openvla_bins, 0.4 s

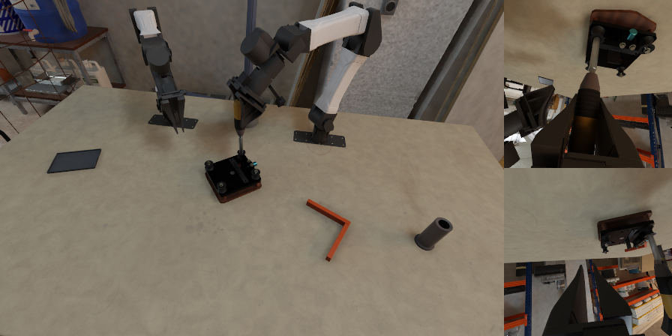R -229 -122 780, 33 94 -2, 90 -31 32, 16. L -31 -138 728, -65 70 30, 43 66 -62, 34. Camera 618, 1 -69 -73

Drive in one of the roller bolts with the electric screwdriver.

128 128 128 128 128 128 56 128 128 128 128 127 128 82
